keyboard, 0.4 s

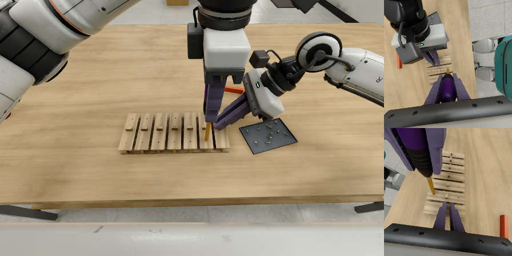R 80 366 276, -56 83 -1, 0 0 100, 11. L 39 248 223, 0 100 0, 0 0 -100, 31. Base. Camera 411, 0 82 58, 100 0 0

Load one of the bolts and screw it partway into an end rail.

L> f2 w1 x31
